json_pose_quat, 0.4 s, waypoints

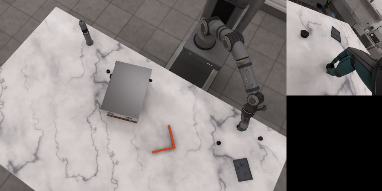R 495 431 787, -1 0 -100, 97 25 -1, 9, tips 13 23 105, 13 53 106, 6 38 54. Base. Camera 993 103 2072, -27 -17 -95, -54 84 0
{"arm": {"position": [0.495, 0.431, 0.787], "rotation": [0.003, -0.611, -0.792, 0.002], "gripper": 0.009, "thumb": [0.013, 0.023, 0.105], "index": [0.013, 0.053, 0.106], "middle": [0.006, 0.038, 0.054]}, "base": [0.000, 0.000, 0.000]}

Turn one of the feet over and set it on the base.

{"arm": {"position": [0.503, 0.288, 0.838], "gripper": 0.000, "thumb": [0.014, 0.034, 0.102], "index": [0.015, 0.042, 0.103]}}
